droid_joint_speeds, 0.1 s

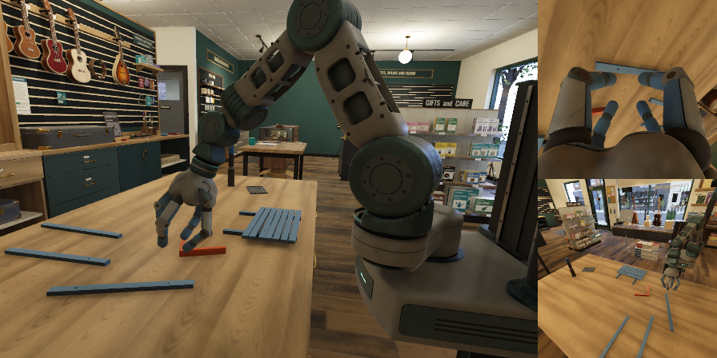R joints -55 82 24 113 -18 27 -5, 578 25 127, 36 13 -92, 92 -22 33, 55, tips 0 -37 157, 37 0 158, 0 37 157, -38 0 157. Torso joints 572. Base. Camera 277 583 398, 16 -96 -21, -99 -17 4

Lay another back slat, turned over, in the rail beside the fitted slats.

[0.15, -0.34, 0.13, -0.30, 0.21, 0.45, -1.03, 0.65, 0.000, 0.000, 0.000, 0.000, 0.000, 0.000, 0.000, 0.000, 0.000, 0.000, 0.000, 0.000, 0.000, 0.000, 0.000, 0.00]
